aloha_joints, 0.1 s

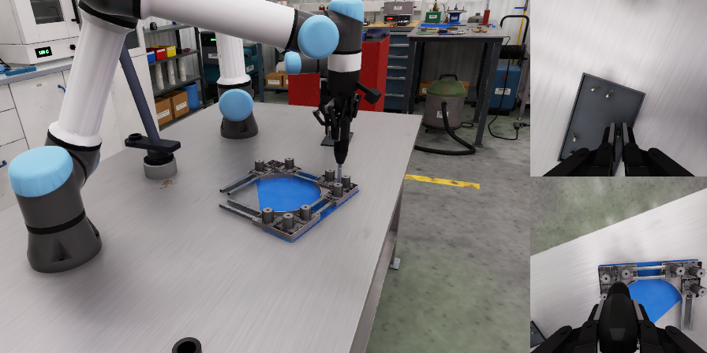R joints 31 26 80 107 89 50, 562 38 952, -1 2 -100, -34 -94 -1, 34. L joints -28 -2 143 141 87 -94, 422 446 803, 3 -5 -100, -91 -40 -1, 7. Camera 791 -895 1283, -39 81 -43, 91 41 -4
[-0.483, -0.037, 2.496, 2.454, 1.518, -1.638, 0.08, 0.535, 0.461, 1.399, 1.864, 1.551, 0.881, 0.40]

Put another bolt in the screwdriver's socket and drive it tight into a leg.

[-0.484, -0.038, 2.496, 2.453, 1.517, -1.638, 0.10, 0.535, 0.460, 1.401, 1.865, 1.551, 0.881, 0.29]
